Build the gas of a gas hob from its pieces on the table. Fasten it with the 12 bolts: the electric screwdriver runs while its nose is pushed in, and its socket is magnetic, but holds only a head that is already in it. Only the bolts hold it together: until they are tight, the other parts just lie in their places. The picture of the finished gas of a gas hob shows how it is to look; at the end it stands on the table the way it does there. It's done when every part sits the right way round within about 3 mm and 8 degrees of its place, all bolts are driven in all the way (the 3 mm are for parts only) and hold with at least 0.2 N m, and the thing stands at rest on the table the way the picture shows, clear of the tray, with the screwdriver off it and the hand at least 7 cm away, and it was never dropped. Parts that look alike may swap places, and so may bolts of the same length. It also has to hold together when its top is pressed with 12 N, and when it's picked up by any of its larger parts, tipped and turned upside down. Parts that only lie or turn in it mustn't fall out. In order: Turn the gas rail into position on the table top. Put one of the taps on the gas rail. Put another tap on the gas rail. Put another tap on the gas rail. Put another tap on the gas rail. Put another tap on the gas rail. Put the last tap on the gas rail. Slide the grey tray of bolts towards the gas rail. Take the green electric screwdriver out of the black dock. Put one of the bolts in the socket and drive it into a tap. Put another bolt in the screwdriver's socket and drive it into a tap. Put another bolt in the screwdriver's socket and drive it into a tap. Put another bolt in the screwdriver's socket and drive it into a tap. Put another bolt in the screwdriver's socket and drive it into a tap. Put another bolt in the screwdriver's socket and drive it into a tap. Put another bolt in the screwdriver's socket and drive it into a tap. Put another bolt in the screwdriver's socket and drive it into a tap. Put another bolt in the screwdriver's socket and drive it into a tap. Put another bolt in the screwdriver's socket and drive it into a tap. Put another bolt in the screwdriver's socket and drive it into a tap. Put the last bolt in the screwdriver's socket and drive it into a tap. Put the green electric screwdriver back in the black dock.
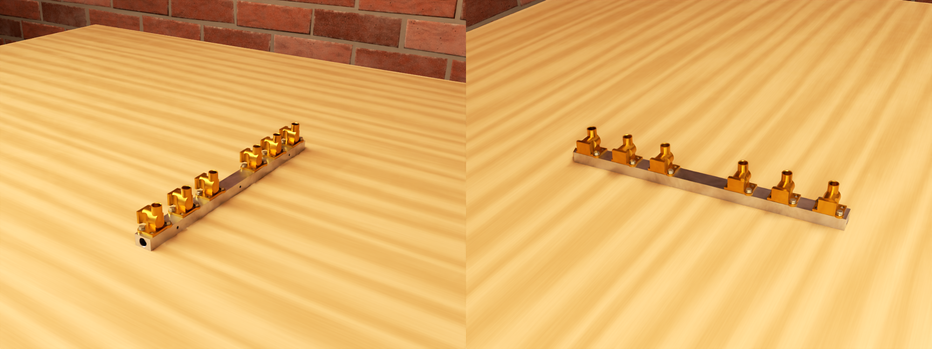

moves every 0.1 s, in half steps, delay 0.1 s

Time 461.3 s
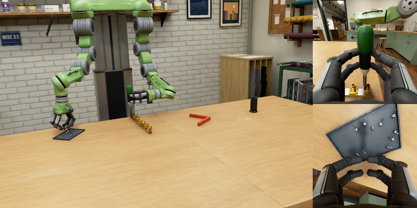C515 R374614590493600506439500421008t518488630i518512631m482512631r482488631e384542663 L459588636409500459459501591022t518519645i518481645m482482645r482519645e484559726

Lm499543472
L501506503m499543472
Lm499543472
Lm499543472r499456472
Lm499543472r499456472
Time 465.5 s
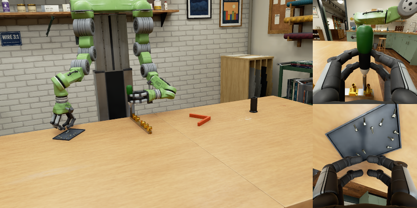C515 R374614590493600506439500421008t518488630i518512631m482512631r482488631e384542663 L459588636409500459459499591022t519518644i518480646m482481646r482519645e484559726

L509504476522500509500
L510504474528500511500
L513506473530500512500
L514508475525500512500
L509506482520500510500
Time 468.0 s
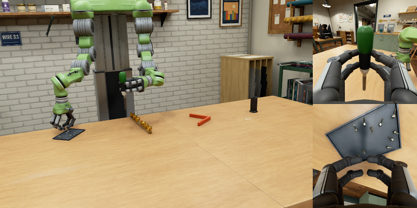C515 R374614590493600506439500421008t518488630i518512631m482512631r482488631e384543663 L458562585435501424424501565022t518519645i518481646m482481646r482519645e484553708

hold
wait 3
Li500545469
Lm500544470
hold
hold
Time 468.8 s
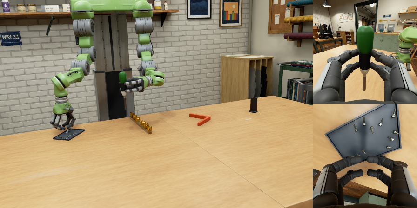C515 R374614590493600506439500421008t518488630i518512631m482512631r482488631e384543663 L458562585435501424424501565022t518519645i518481646m482481646r482519645e484553708

Lm500544471r500456473
Lt500471485
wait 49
Lt500471486
hold
hold
Lt500471485
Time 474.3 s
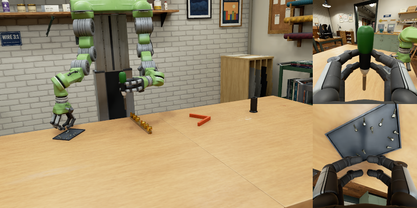C515 R374614590493600506439500421008t518488630i518512631m482512631r482488631e384543663 L458562585435501424424501565022t518519645i518481645m482481645r482519645e484553708

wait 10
R501498503500498500500
R504504500500496500500
R508510497500492500500
R510512495500490500500 Lr499456473
R510512497500490500500 Lr499456473
R506514500 Lr499456473
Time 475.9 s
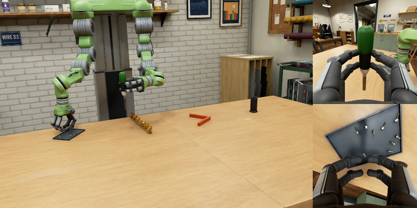C515 R376616589492600506443500418008t518488630i518512631m482512631r482488631e385543662 L458562585435501424424501565022t518519645i518481645m482481645r482519646e484553708

R503512499 Lr499456473
Lr499456473
R499500502 Lr499456473
R498500499 Li499545469r499456473
R496500494 Li499545469r499456473
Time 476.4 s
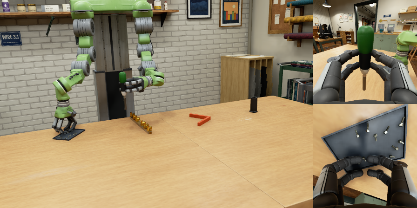C515 R376619589492600506445501417008t518488630i518512631m482512631r482488631e385544661 L458562585435501424424501565022t518519645i518481645m482481645r482519646e484553708

R495498492 Li499545469r499456473
R493496491 Li499545469r499456473
R492498493 Li499545469r499456473
R494496493 Li499545469r499456473
R497488497 Li499545469r499456473
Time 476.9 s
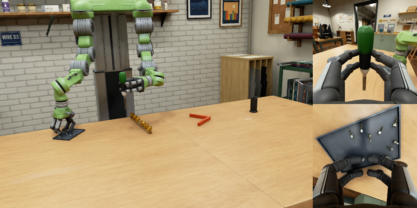C515 R375619586492600506445501417008t518488630i518512631m482512631r482488631e384543659 L458562585435501424424501565022t518519645i518481645m482481645r482519646e484553708

R498478499 Li499545469r499456473
R494472510496504499500 Li499545469r499456473
R488474519495508496500 Li499545469r499456473
R486482525498510495500 Li499545469r499456473
R488490519498508495500 Li499545469r499456473
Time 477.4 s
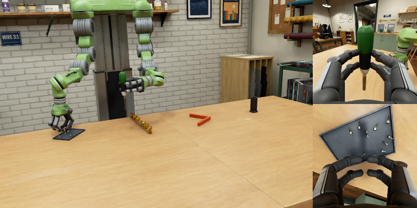C515 R373615587494600504443500418008t518488630i518512631m482512631r482488631e383542661 L458562585435501424424501565022t518519645i518481645m482481645r482519646e484553708

R493496512 Li499545469r499456473
Li499545469r499456473
Li499545469m499544470r499456473
Li499545469m499544470r499456473
Li499545469r499456473
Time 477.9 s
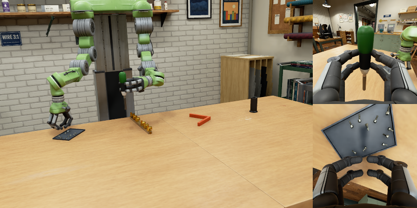C515 R371614589496600503440500420008t518488630i518512631m482512631r482488631e383543664 L458562585435501424424501565022t518519645i518481645m482481645r482519646e484553708

Li499545469m499544471r499456473
R501498503 Li499545469m499544471r499456473
Li499545469m499544471r499456473
Li499545469m499544471r499456473
Li499545469m499544471r499456473
Li499545469m499544471r499456473
Li499545469m499544471r499456473
Li499545469m499544471r499456473
Li499545469m499544471r499456473
Li499545469m499544471r499456473
Li499545469m499544471r499456473
Li499545469m499544471r499456473
Li499545469m499544471r499456473
Li499545469m499544471r499456473
Li499545469m499544471r499456473
Li499545469m499544471r499456473
Li499545469m499544471r499456473
Li499545469m499544471r499456473
Li499545469m499544471r499456473
Li499545469m499544471r499456473
Li499545469m499544471r499456473
Li499545469m499544471r499456473
Li499545469m499544471r499456473
Li499545469m499544471r499456473
Li499545469m499544471r499456473
Li499545469m499544471r499456473
Li499545469m499544471r499456473
Li499545469m499544471r499456473
Li499545469m499544471r499456473
R506508500500506500500 Li499545469m499544471r499456473
R512520496501512503500 Li499545469m499544471r499456473
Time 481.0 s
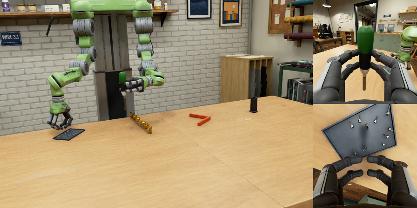C515 R371614589496600504440500420008t518488630i518512631m482512631r482488631e383543664 L458562585435501424424501565022t518519645i518481645m482481645r482519646e484553708

R513524494501514503500 Li499545469m499544471r499456473
R509522493501510503500 Li499545469m499544471r499456473
R505520498499506502500 Li499545469m499544471r499456473
R504518501 Li499545469m499544471r499456473
R501512503 Li499545469m499544471r499456473
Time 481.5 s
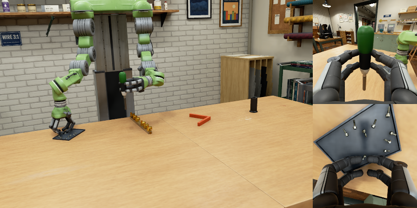C515 R374620587494600505433500426007t518488630i518511630m482512631r482488631e383543660 L458562585435501424424501565022t518519645i518481645m482481645r482519646e484553708

Rt500501501i500499501m500498500r500502500 Li499545469m499544471r499456474
Rt500504502i500496501m500495500r500505500 Li499545469m499544471r499456474
Rm500495500 Li499545469m499544471r499456473
Rm500495499r500505500 Li499545469m499544471r499456473
Rt500502501i500497501m500496499r500504500 Li499545469m499544471r499456473
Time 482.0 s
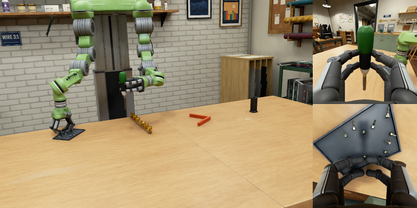C515 R374620587495600504433499426000t518492629i518508629m482508631r482492630e383543660 L458562585435501424424501565022t518519645i518481645m482482645r482519646e484553708

Rt500498501i500500501m500498499r500501499 Li499545469m499544471r499456473
Rt500500499i500497499m500496497r500504497 Li499545469m499544471r499456473
R502504507m500495497 Li499545469m499544471r499456473
R501494509t500502500i500496499m500495497r500505497 Li499545469m499544471r499456473
R499484508m500494497r500505497 Li499545469m499544471r499456473
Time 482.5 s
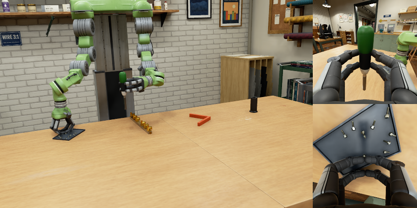C515 R374620587495600504432500426000t518492629i518507629m482506630r482494630e384543661 L458562585435501424424501565022t518519645i518481645m482482645r482519646e484553708

R500476504t500503499i500495498m500494497r500506497 Li499545469m499544471r499456473
R501474503t500504498i500494496m500492496r500507496 Li499545469m499544471r499456473
R503476503i500493496r500508496 Li499544469m499544471r499456473
R504484501 Li499544469m499544471r499456473
R502492501 Li499544470m499544471r499456473
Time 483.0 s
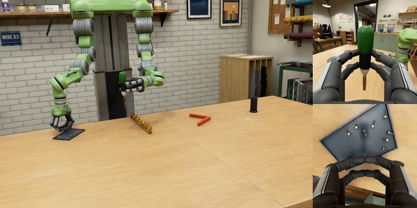C515 R374615588494600505433500426000t518493629i518506630m482506630r482494630e384542661 L458562585435501424424501565022t518519645i518481645m482482645r482519646e484553708

Li499544470m499544471r499456473
Li499544470m499544471r499456473
Li499544470m499544471r499456473
Li499544470m499544471r499456473
Li499544470m499544471r499456473
Li499544470m499544471r499456473
Li499544470m499544471r499456473
Li499544470m499544471r499456473
R501496503 Li499544470m499544471r499456473
R503486503501500498500 Li499544470m499543471r499456473
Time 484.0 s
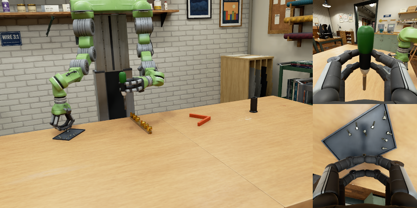C515 R374615588494600505433500426000t518493630i518506630m482506630r482494630e384542661 L458562585435501424424501565022t518519645i518481645m482482645r482519646e484553708

R507476503498500495500 Li499544470m499543471r499456473
R524478505493496484500 Li499544470m499544471r499456473
R541486505490494477500 Li499544470m499543472r499456473
R551490507487492472500 Li499544470m499543472r499456473
R554492506487492467500 Li499544470m499543472r499456473
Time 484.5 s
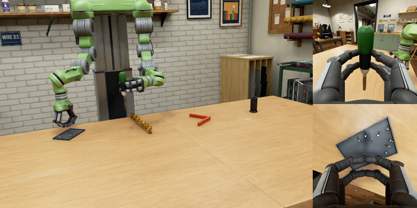C515 R380611588506600500435504424000t518493630i518506630m482506630r482494630e383541664 L458562585435501424424501565022t518519645i518481645m482482645r482519646e484553708

R554492504485492466500 Li499544470m499543472r499456473
R552494503485492466500 Li499544470m499543472r499456473
R553494501485492466500 Li499544470m499543472r499456473
R554492500485492466500 Li499544470m499543472r499456473
R556492500485492466500 Li499544470m499543472r499456473
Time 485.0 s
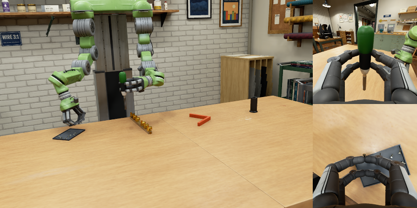C515 R395609588536593489444512418000t518493630i518506630m482506630r482494630e383544671 L458562585435501424424501565022t518519645i518481645m482482645r482519646e484553708

R557492503483492466500 Li499544470m499543472r499456473
R556494505483492467500 Li499544470m499543472r499456473
R555496507483494467500 Li499544470m499543471r499456472
R556494505483494467500 Li499544470m499543471r499456472
R556496505483494467500 Li499544470m499543471r499456472
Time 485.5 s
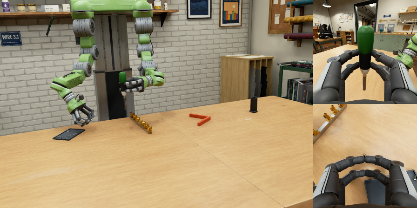C515 R412607588564574479454514412000t518493630i518506630m482506630r482494630e383548677 L458562585435501424424501565022t518519645i518481645m482482645r482519646e484553708

R555494502481494467500 Li499544470m499543471r499456472
R555492502481496467500 Li499544470m499543471r499456472
R555494502481496467500 Li499544470m499543471r499456472
R557498503480496469500 Lt501470484i499544470m499543471r499456472
R556498500480496469500 Li499544470m499543471r499456472
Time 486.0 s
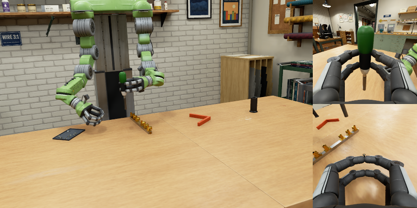C515 R426605588581551472461512409000t518493630i518506630m482506630r482494630e384551679 L458562585435501424424501565022t518519645i518481645m482482645r482519646e484553708

R555496498480496469500 Li499544470m499543471r499456472
R556496498480498469500 Li499544470m499543472r499455473
R558496501480498469500 Li499544470m499543472r499455473
R559494504480498469500 Li499544470m499543472r499455472
R556494505479498470500 Li499544470m499543472r499455472
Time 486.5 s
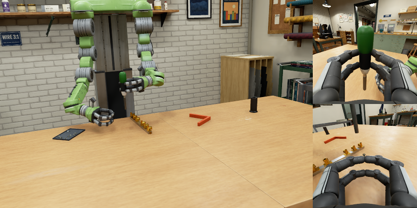C515 R441604587592522468466505406000t518493630i518506630m482506630r482494630e386556677 L458562585435501424424501565022t519519645i518481645m482482645r482520646e484553708

R552496503482498474500 Li499544470m499543472r499455472
R552494499485498477500 Li499544470m499543472r499455472
R550492494491498486500 Li499544470m499543472r499455472
R544492491 Li499544470m499543472r499455472
R533492493 Li499544470m499543472r499455472
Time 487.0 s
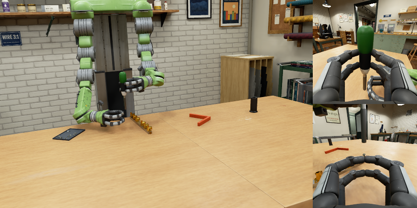C515 R455602586595500469469500405000t518493630i518506630m482506630r482494630e389558669 L458562585435501424424501565022t519519645i518481645m482482645r482520646e484553708

R520494497 Li499544470m499543472r499455472
R511496500 Li499544470m499543472r499455472
Li499544470m499543472r499455472
Li499544470m499543472r499455472
Li499544470m499543472r499455472
Lt499470484i499544470m499543472r499455472
Li499544470m499543472r499455472
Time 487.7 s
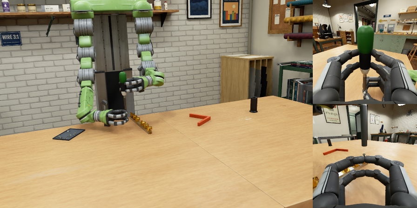C515 R459601584595500469469500405000t518493630i518506630m482506630r482494630e391557667 L458562585435501424424501565022t519519645i518481645m482482645r482520646e484553708

Li499544470m499543472r499455472
Li499544470m499543472r499455472
Li499544470m499543472r499455472
Li499544470m499543472r499455472
Li499544470m499543472r499455472
Li499544470m499543472r499455472
R499496502 Li499544470m499543472r499455472
R499490502 Li499544470m499543472r499455472
R499484502 Li499544470m499543472r499455472
R500484504 Li499544470m499543472r499455472
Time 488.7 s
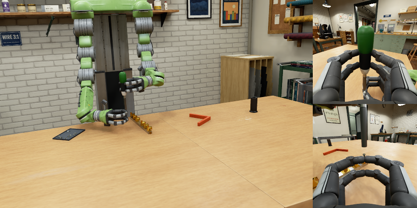C515 R459601584595500469469500405000t518493630i518506630m482506630r482494630e391557667 L458562585435501424424501565022t518519645i518481645m482482645r482519646e484553708

R499484502 Li499544471m499543472r499455472
R499486502 Li499544471m499543472r499455472
R499488502 Li499544471m499543472r499455472
R499490502 Li499544471m499543472r499455472
R499492502 Li499544471m499543472r499455472
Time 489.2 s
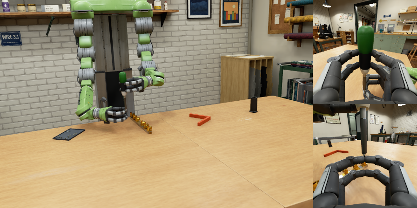C515 R459597584595500469469500405000t518493630i518506630m482506630r482494630e391557670 L458562585435501424424501565022t518519645i518481645m482482645r482519646e484553708

R502492501 Li499544471m499543472r499455472
Li499544471m499543472r499455472
Li499544471m499543472r499455472
R500498504 Li499544471m499543472r499455472
R499498504 Li499544471m499543472r499455472
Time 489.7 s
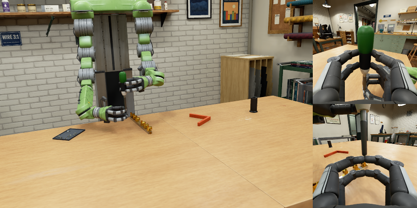C515 R459596584595500469469500405000t518493630i518506630m482506630r482494630e391557670 L458561585435501424424501565022t518519645i518481645m482482645r482519646e484553708

R497496501 Lt501470484i499544470m499543472r499455471
Li499544470m499543472r499455471
R503496499 Li499544470m499543472r499455471
R504496500 Lt500470484i499544470m499543472r499455471
R504498501i500493495 Li499544470m499543472r499455471
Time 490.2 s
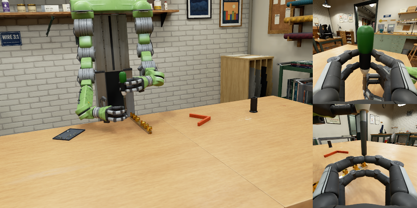C515 R459596584595500469469500405000t518493630i518506630m482506630r482494630e391557670 L458562585435501424424501565022t519519645i518481645m482482645r482519646e484553708

Li499544471m499543472r499455472
R500498504 Li499544471m499543472r499455472
Li499544471m499543472r499455472
Li499544470m499543472r499455471
Li499544470m499543472r499455471
Lm499543472r499455471
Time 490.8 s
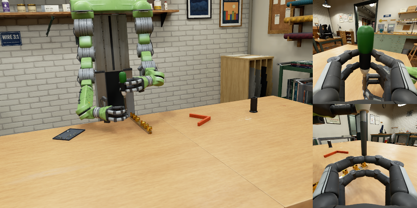C515 R459596584595500469469500405000t518493630i518506630m482506630r482494630e391557670 L458562585435501424424501565022t519519645i518481645m482482645r482519646e484553708

Li499544471m499543473r499455472
Li499544471m499543473r499455472
Lm499543472r499455471
Lm499543472r499455471
Lm499543472r499455471
R499496502t500508495i500487491m500486491r500514491 Lm499543472r499455471
R497490503t500514490i500478482m500477482r500523482 Lm499543472r499455471
R497486503t500518486i500473476m500473476r500527476 Lm499543472r499455471
R499484502m500473477r500527477 Lr499455471
R500486500t500518486i500472475 Li499544471m499543473r499455471
Li499544471m499543473r499455471
